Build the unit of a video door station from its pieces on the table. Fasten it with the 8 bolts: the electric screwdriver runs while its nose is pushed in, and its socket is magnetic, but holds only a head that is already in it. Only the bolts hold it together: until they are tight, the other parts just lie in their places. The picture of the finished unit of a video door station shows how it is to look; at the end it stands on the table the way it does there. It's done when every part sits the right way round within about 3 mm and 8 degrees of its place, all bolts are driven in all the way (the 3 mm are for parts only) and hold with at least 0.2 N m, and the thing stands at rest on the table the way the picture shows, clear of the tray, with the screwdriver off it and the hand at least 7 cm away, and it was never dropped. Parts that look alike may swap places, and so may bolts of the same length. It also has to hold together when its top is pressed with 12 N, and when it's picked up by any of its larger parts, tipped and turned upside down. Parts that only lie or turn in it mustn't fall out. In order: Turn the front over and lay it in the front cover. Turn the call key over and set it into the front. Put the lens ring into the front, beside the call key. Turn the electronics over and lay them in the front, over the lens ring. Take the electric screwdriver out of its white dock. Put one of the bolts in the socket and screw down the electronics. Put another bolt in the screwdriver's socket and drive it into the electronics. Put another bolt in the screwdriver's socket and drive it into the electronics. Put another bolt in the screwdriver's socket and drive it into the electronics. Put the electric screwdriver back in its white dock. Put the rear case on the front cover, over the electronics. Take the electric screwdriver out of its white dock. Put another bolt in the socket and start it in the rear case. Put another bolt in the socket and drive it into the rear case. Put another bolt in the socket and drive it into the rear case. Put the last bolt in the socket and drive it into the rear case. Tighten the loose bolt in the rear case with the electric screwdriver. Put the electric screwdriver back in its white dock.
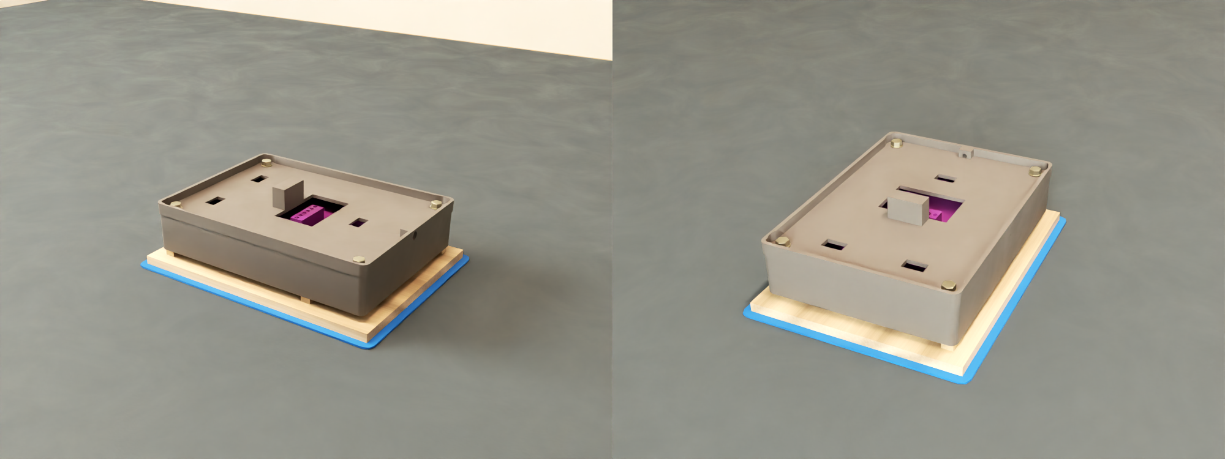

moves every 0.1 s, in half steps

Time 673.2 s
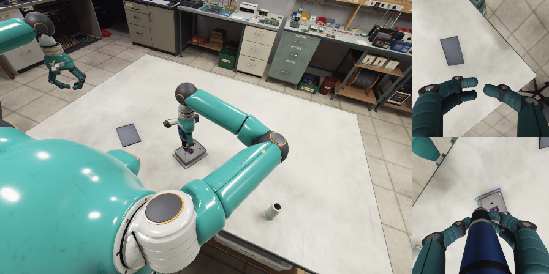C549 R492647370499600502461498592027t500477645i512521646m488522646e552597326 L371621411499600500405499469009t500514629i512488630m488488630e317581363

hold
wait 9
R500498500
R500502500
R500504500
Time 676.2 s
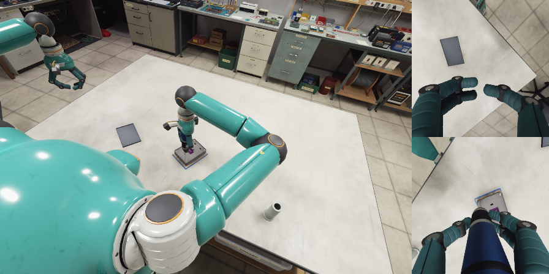C549 R491650371499600502461498592027t500478644i512521646m488522646e552599326 L371621410499600500405499469009t500514629i512488630m488488630e317581363

hold
hold
R501506498
hold
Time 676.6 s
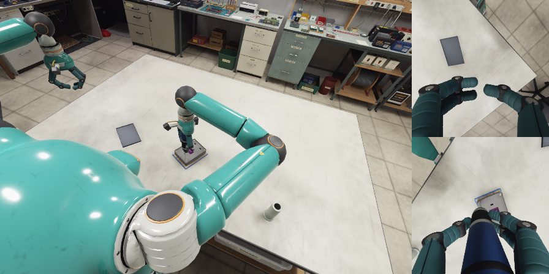C549 R491650371499600502461498592027t500478644i512521646m488522646e552600326 L371621410499600500405499469009t500514629i512488630m488488630e317581363

hold
L500500500
hold
hold
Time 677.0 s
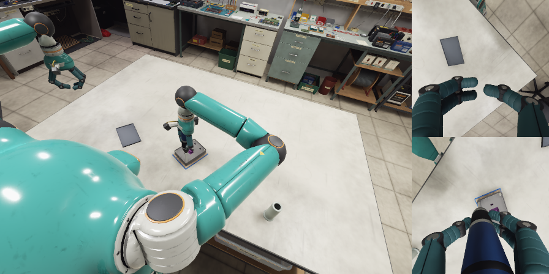C549 R491650371499600502461498592027t500478644i512521646m488522646e552600326 L371621410499600500405499469009t500514629i512488630m488488630e317581363

hold
R503508499
hold
hold
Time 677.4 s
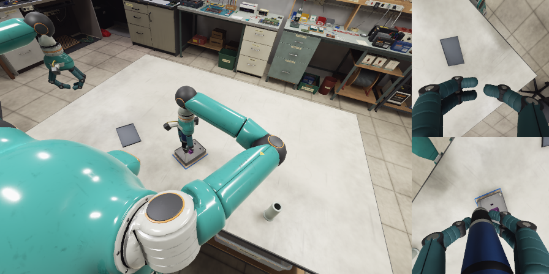C549 R491650371499600502461498592027t500478644i512521646m488522646e552600326 L371621410499600500405499469009t500514629i512488630m488488630e317581363

hold
hold
R501508498
hold
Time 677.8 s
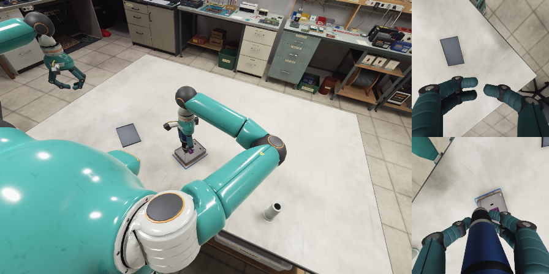C549 R491650371499600502461498592027t500478644i512521646m488522646e552600326 L371621410499600500405499469009t500514629i512488630m488488630e317581363

hold
hold
R500508500
hold
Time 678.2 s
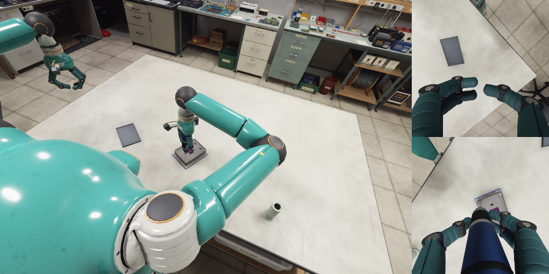C549 R491651371499600502461498592027t500478644i512521646m488522646e552600326 L371621410499600500405499469009t500514629i512488630m488488630e317581363

hold
hold
R501508498
R501508498500500500500
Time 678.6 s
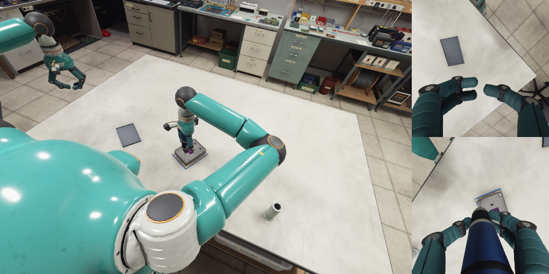C549 R491651371499600502461498592027t500478644i512521646m488522646e552600326 L371621410499600500405499469009t500514629i512488630m488488630e317581363

hold
hold
hold
hold
hold
hold
hold
hold
hold
hold
Ri500476490
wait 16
R500506500
R500496500
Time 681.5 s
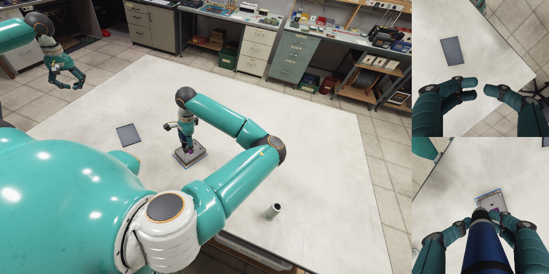C549 R491651371499600502461498592027t500478644i512521646m488522646e552600326 L371621410499600500405499469009t500514629i512488630m488488630e317581363

R497484503
R488474514
R473464528
R460468539
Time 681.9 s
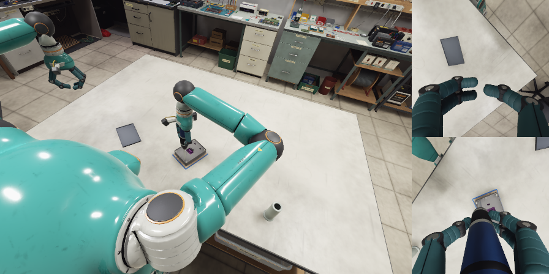C549 R489646374499600502461498592027t500478645i512521646m488522646e549598329 L371621411499600500405499469009t500514629i512488630m488488630e317580363

R453480550
R456494549
R464506539503500499500
R479514524
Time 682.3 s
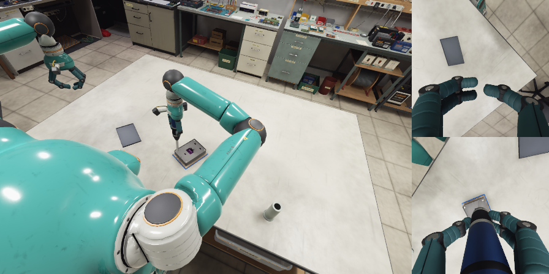C549 R479644384500600502461498592027t500478645i512521646m488522646e539597338 L371621411499600500405499469009t500514629i512488630m488488630e317581363

R491516511
R496514505
R497510501
R500506500
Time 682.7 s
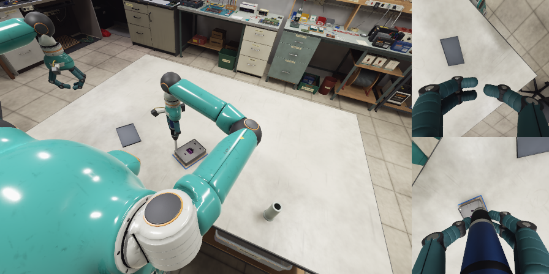C549 R478648385500600503461497592027t500478645i512521646m488522646e537599339 L371621411499600500405499469009t500514629i512488630m488488630e317581363

hold
R501498498
hold
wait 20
R497498501
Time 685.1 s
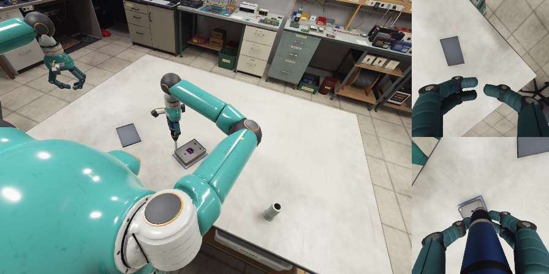C549 R478648385500600503461497592027t500478645i512521646m488522646e537599339 L371621411499600500405499469009t500514629i512488630m488488630e317581363

hold
R498500499
R500502500
R500502500
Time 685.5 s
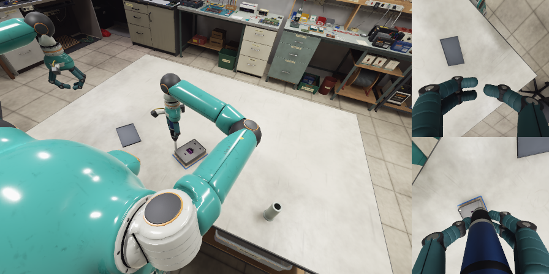C549 R478649385500600503461497592027t500478645i512521646m488522646e537599339 L371621411499600500405499469009t500514629i512488630m488488630e317581363

hold
hold
hold
hold
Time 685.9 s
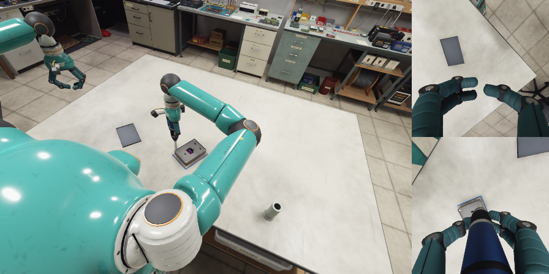C549 R478649385500600503461497592027t500478645i512521646m488522646e537599339 L371621411499600500405499469009t500514629i512488630m488488630e317581363

hold
R501502498m500474489
R500506500
R500508500
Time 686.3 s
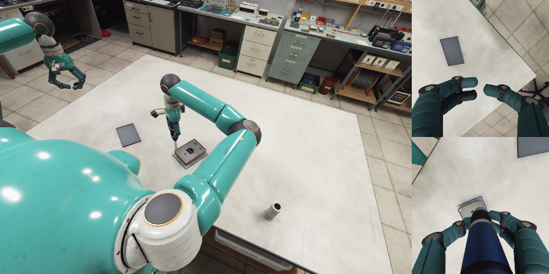C549 R478649385500600503461497592027t500478645i512521646m488522646e537599339 L371621410499600500405499469009t500514629i512488630m488488630e317581363

R500510500
hold
hold
hold
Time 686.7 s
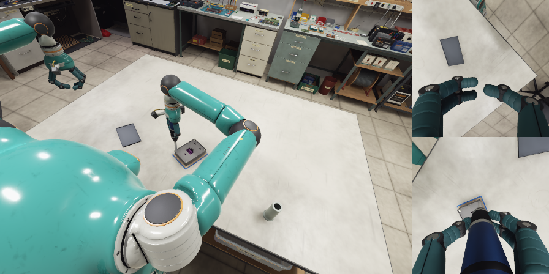C549 R478650385500600503461497592027t500478645i512521646m488522646e537600339 L371621410499600500405499469009t500514629i512488630m488488630e317581363

hold
hold
R500504500
R500506500
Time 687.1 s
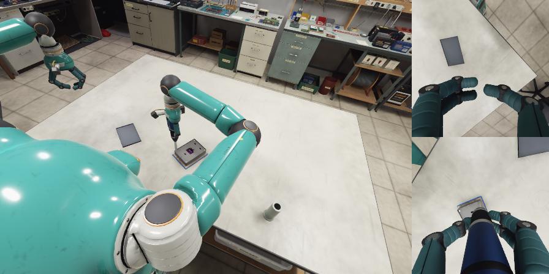C549 R478650385500600503461497592027t500478645i512521646m488522646e537600339 L371621410499600500405499469009t500514629i512488630m488488630e317581363

hold
hold
R500506500
hold
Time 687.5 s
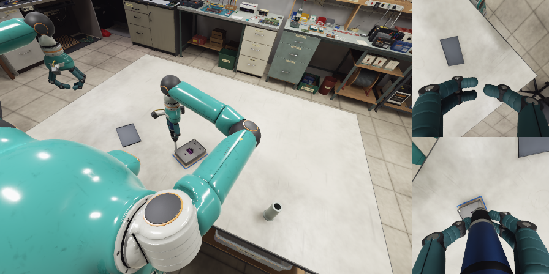C549 R478650385500600503461497592027t500478645i512521646m488522646e537600339 L371621410499600500405499469009t500514629i512488630m488488630e317581363

R500506500
hold
R500508500
hold
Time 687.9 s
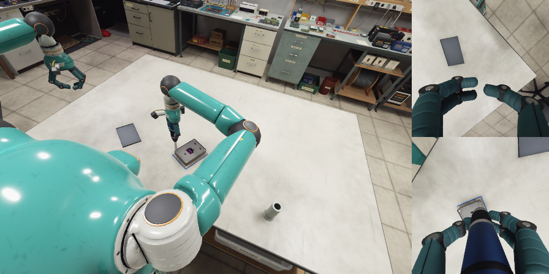C549 R478650385500600503461497592027t500478645i512521646m488522646e537600339 L371621410499600500405499469009t500514629i512488630m488488630e317581363

hold
hold
hold
hold
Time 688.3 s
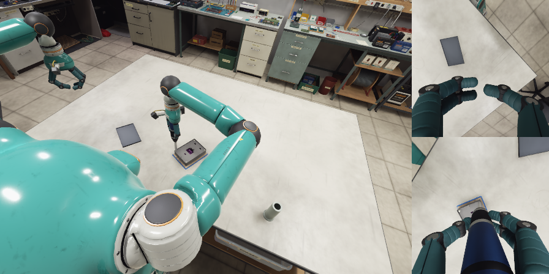C549 R478651385500600503461497592027t500478645i512521646m488522646e537600339 L371621410499600500405499469009t500514629i512488630m488488630e317581363

R500506500
hold
hold
hold
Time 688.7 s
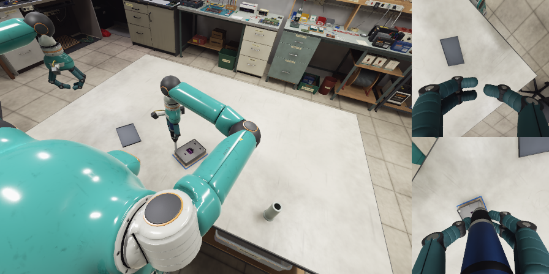C549 R478651385500600503461497592027t500478645i512521646m488522646e537600339 L371621410499600500405499469009t500514629i512488630m488488630e317581363

R500508500
hold
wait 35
R502500501
R503486499
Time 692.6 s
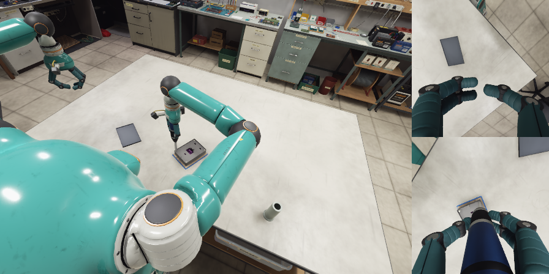C549 R478650385500600503461497592027t500478645i512521646m488522646e537600339 L371621410499600500405499469009t500514629i512488630m488488630e317581363

R511474494
R524460484
R543454470
R562466456
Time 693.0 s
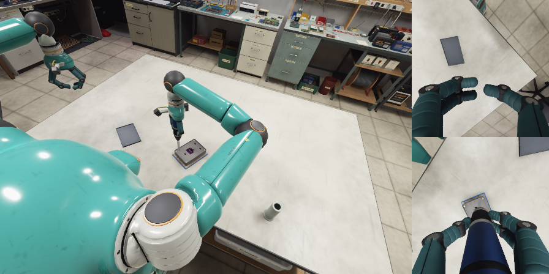C549 R483643382500600503461497592027t500477645i512521646m488522646e542597335 L371621411499600500405499469009t500514629i512488630m488488630e317580363

R575478449
R583482446
R586484445
R587486443
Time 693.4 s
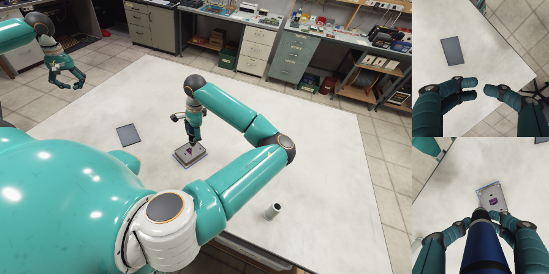C549 R501639370500600504461497592027t500477645i512521646m488522646e557595321 L371621411499600500405499469009t500514629i512488630m488488630e317581363

R585486442
R585486442
R585486442
R585486442
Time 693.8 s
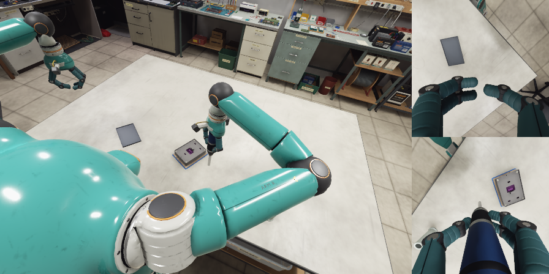C549 R520637357500600503461497592027t500477645i512521646m488522646e568591300 L371621411499600500405499469009t500514629i512488630m488488630e317581363

R585486442
R583484442
R581484441
R584484440
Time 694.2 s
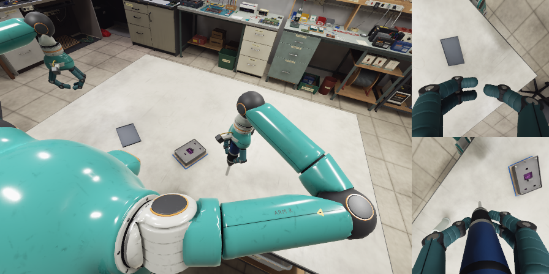C549 R538634345500600503461497592027t500477645i512521646m488522646e573583277 L371621411499600500405499469009t500514629i512488630m488488630e317581363

R585484442
R587486443
R589486444
R587484443
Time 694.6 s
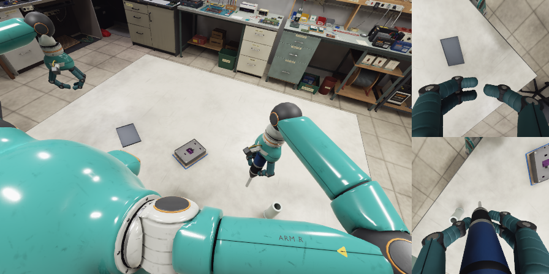C549 R557631332500600503461497592027t500477645i512521646m488522646e570571256 L371621411499600500405499469009t500514629i512488630m488488630e317581363

R585482442
R585484442
R578492448
R565502458
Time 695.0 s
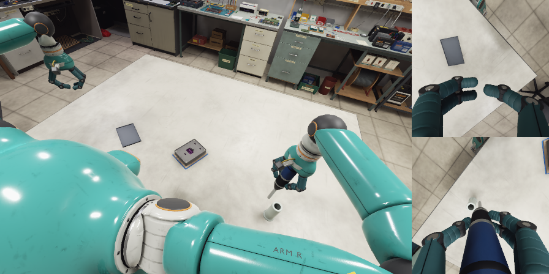C549 R575629320499600503461497592027t500477645i512521646m488521646e562559245 L371621410499600500405499469009t500514629i512488630m488488630e317581363

R545516469
R528532479
R513546490
R503556497
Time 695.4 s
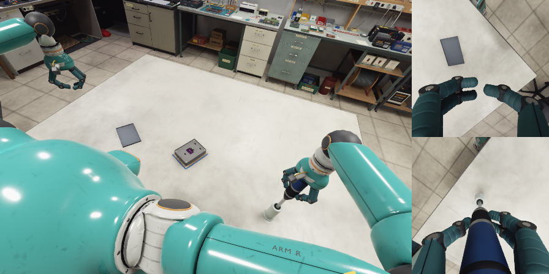C549 R582636315499600503461497592027t500477645i512521646m488521646e561558244 L371621410499600500405499469009t500514629i512488630m488488630e317581363

R500556500
R498554499
R500544500
R500536500
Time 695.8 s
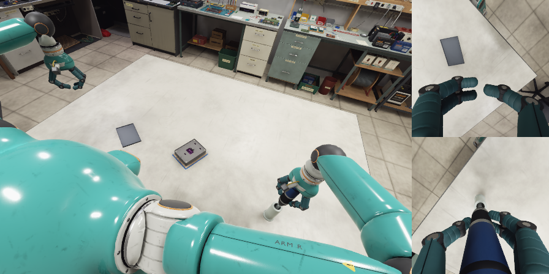C549 R582648315500600503461497592027t500477645i512521646m488521646e564562246 L371621411499600500405499469009t500514629i512488630m488488630e317581363

R500524500
R498512499
R498504499
hold
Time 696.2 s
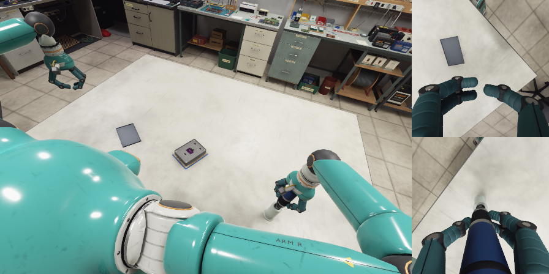C549 R582652315500600503461497592027t500477645i512521646m488521646e565563247 L371621411499600500405499469009t500514629i512488630m488488630e317581363

hold
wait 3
R500498500502500501500
hold
hold
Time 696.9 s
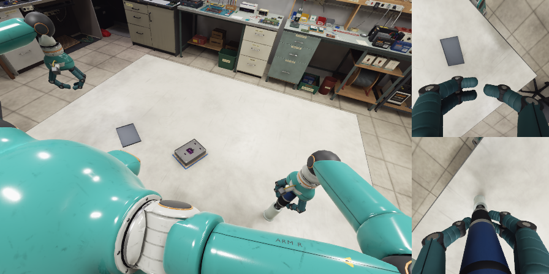C549 R582652315499600503461497592027t500477645i512521646m488521646e564563247 L371621411499600500405499469009t500514629i512488630m488488630e317581363

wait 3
R500500500
R499502502498500499500
R497508501
R497510501
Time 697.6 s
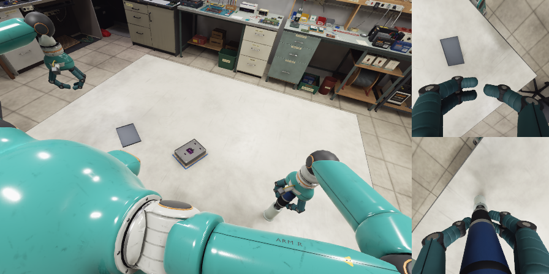C549 R582653315500600503461497592027t500477645i512521646m488521646e565564247 L371621411499600500405499469009t500514629i512488630m488488630e317581363

R498512499
R500512500
R500510500
R500508500t500525490i500481493m500479492
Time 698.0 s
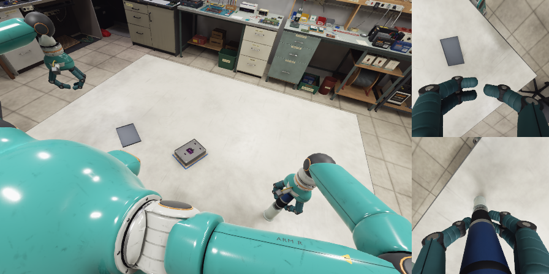C549 R582656315500600503461498592027t500477645i512521646m488521646e566565248 L371621411499600500405499469009t500514629i512488630m488488630e317581363

Rt500510497i500492498m500492498
Rt500499500i500501500m500501500
Rt500498500i500502500m500502500
Rt500497500i500503500m500503500
Rt500497500i500504500m500503500
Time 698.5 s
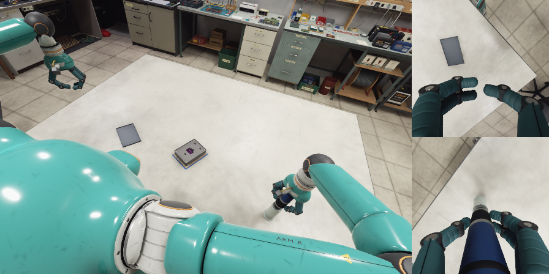C549 R582657315500600503461497592033t500474645i512524646m488524646e566566248 L371621411499600500405499469009t500514629i512488630m488488630e317581363

Rt500489500i500512500m500512500
Rt500487500i500514500m500514500
hold
hold
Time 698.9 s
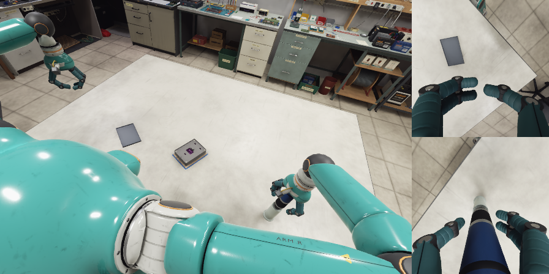C549 R582657315500600503461497592057t500462645i512537646m488537646e566566248 L371621411499600500405499469009t500514629i512488630m488488630e317581363

hold
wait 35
R500498500
R500490500
R500476500
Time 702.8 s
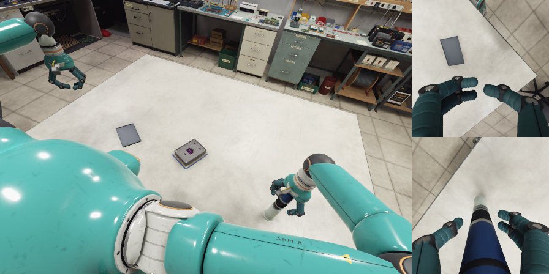C549 R582656315500600503461497592061t500461645i512539646m488539646e565565248 L371621411499600500405499469009t500514629i512488630m488488630e317581363

R500462500
R500448500
R500438500
R500432500
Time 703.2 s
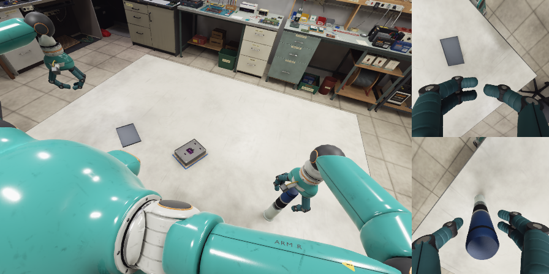C549 R582645315500600503461497592061t500461645i512539646m488539646e563561246 L371621411499600500405499469009t500514629i512488630m488488630e317581363

R499430502
R500432500e492492488
R500440500
R500452500
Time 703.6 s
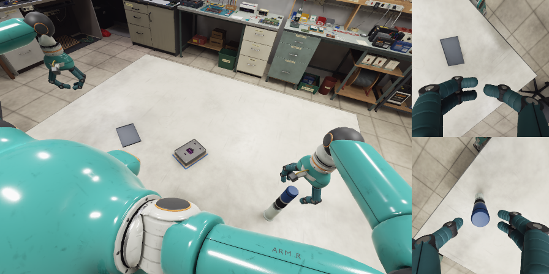C549 R582630315500600503461497592061t500461645i512539646m488539646e561558243 L371621410499600500405499469009t500514629i512488630m488488630e317581363

R500468500
R500480500
hold
R500498500
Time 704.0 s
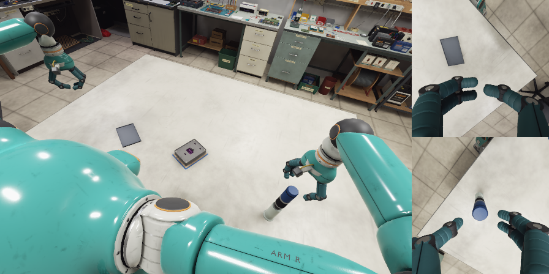C549 R582625315500600503461497592061t500461645i512539646m488539646e560557243 L371621411499600500405499469009t500514629i512488630m488488630e317581363

hold
R500500500
hold
hold
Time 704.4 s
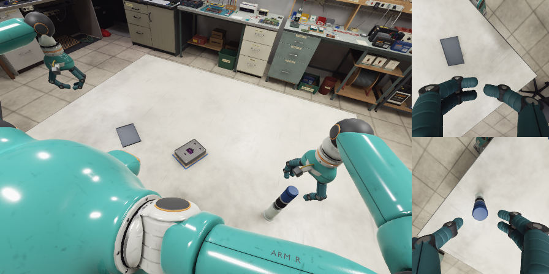C549 R582625315500600503461497592061t500461645i512539646m488539646e560557243 L371621411499600500405499469009t500514629i512488630m488488630e317581363

hold
hold
hold
hold
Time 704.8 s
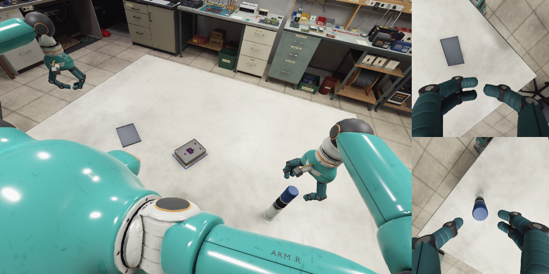C549 R582625315500600503461497592061t500461645i512539646m488539646e560557243 L371621411499600500405499469009t500514629i512488630m488488630e317581363

done
